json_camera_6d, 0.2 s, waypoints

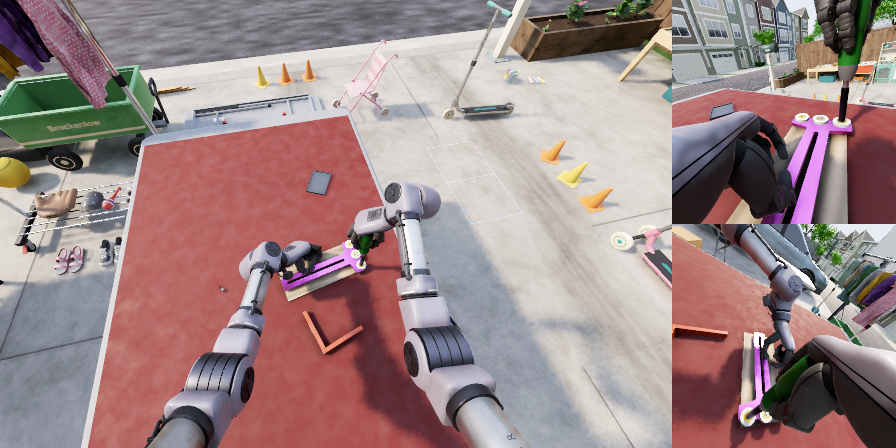R 83 58 791, -2 57 82, -99 -13 7, 23, tips 15 27 124, 22 65 126, 5 65 126, -12 43 56, -28 40 51. L -66 132 916, 50 54 68, -40 84 -37, 5, tips 16 -32 108, 22 -61 110, 5 -44 74, -11 -40 66, -27 -38 60. Base. Head 0 58. Camera 1627, 0 -53 -85
{"right": {"position": [0.083, 0.058, 0.791], "rotation": [-0.142, 0.815, -0.561, -0.990, -0.127, 0.067], "gripper": 0.023, "thumb": [0.015, 0.027, 0.124], "index": [0.022, 0.065, 0.126], "middle": [0.005, 0.065, 0.126], "ring": [-0.012, 0.043, 0.056], "little": [-0.028, 0.040, 0.051]}, "left": {"position": [-0.066, 0.132, 0.916], "rotation": [0.766, 0.091, -0.636, -0.404, 0.838, -0.366], "gripper": 0.005, "thumb": [0.016, -0.032, 0.108], "index": [0.022, -0.061, 0.110], "middle": [0.005, -0.044, 0.074], "ring": [-0.011, -0.040, 0.066], "little": [-0.027, -0.038, 0.060]}, "base": [0.000, 0.000, 0.000], "head": [-0.001, 1.012]}

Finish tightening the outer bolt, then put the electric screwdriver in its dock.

{"right": {"position": [0.083, 0.059, 0.789], "rotation": [-0.142, 0.815, -0.562, -0.990, -0.124, 0.071], "gripper": 0.008, "thumb": [0.019, 0.050, 0.117], "index": [0.021, 0.054, 0.123], "middle": [0.005, 0.054, 0.122], "ring": [-0.012, 0.043, 0.056], "little": [-0.028, 0.040, 0.051]}, "left": {"position": [-0.066, 0.136, 0.917], "rotation": [0.765, 0.091, -0.637, -0.404, 0.839, -0.365], "gripper": 0.007, "thumb": [0.014, -0.030, 0.109], "index": [0.022, -0.061, 0.110], "middle": [0.005, -0.044, 0.074], "ring": [-0.011, -0.040, 0.066], "little": [-0.027, -0.038, 0.060]}, "base": [0.000, 0.000, 0.000], "head": [0.001, 1.012]}
